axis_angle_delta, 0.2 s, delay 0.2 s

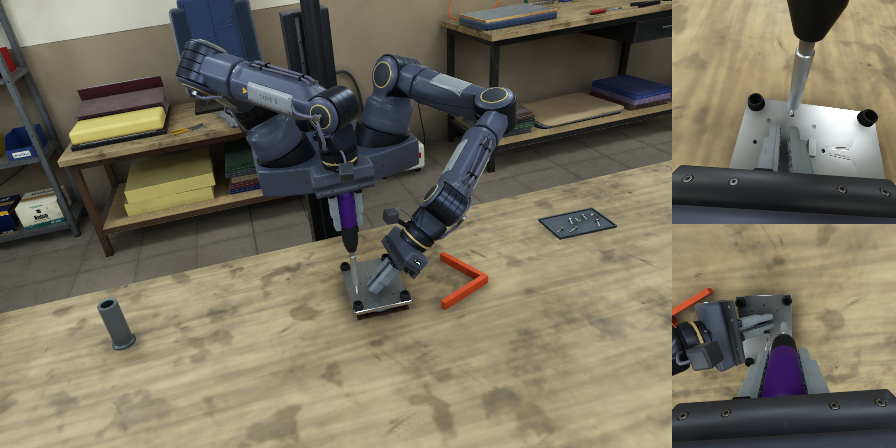R 574 -87 206, 0 1 -100, 0 -100 -1, 32. L 581 -49 44, 0 -72 -69, -100 0 0, 8. Base. Camera 1398 -246 688, -85 14 -50, 23 97 -12

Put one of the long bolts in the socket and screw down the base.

right position: 0.0 0.1 -0.9; rotation: 0.01 -1.00 -0.05 0.5; gripper: 0.0
left position: -0.1 0.1 -0.3; rotation: 0.88 0.43 -0.21 0.3; gripper: 0.9
base: 0.0 0.0 0.0
